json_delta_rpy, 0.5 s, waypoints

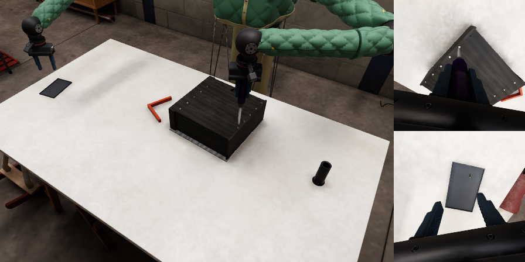R 844 -698 907, 7 3 -100, 58 -82 1, 60. L 700 299 1065, 0 0 -100, 43 -90 0, 27. Base. Camera 1524 628 1758, -59 -38 -71, -54 84 0

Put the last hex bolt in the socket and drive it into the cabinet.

{"right": {"position": {"x": 12.1, "y": -4.1, "z": -12.0}, "rotation": {"roll": 3.2, "pitch": 0.5, "yaw": -33.2}, "grip": 0.44}, "left": {"position": {"x": -0.4, "y": 0.4, "z": 0.2}, "rotation": {"roll": -0.1, "pitch": 0.1, "yaw": 0.0}, "grip": 0.16}, "base": {"forward": 0.1, "left": -0.5, "turn_left": 0.0}}
